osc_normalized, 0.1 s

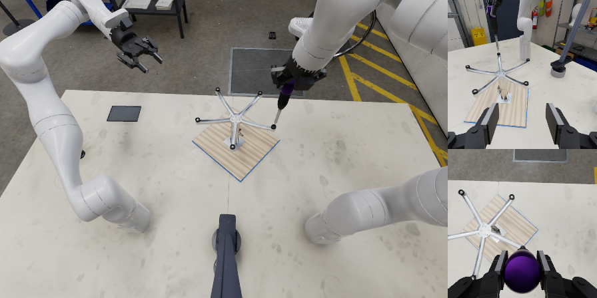R 366 -152 1163, 41 3 -91, 4 -100 -1, 36. L 514 289 1100, -53 -76 -37, -82 57 0, 58. Camera -93 4 1570, 51 3 -86, 6 -100 0

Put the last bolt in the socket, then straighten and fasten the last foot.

[0.000, 0.000, -0.010, 0.000, 0.000, 0.000, 0.37, 0.000, 0.000, 0.000, 0.000, 0.000, 0.000, -0.36]
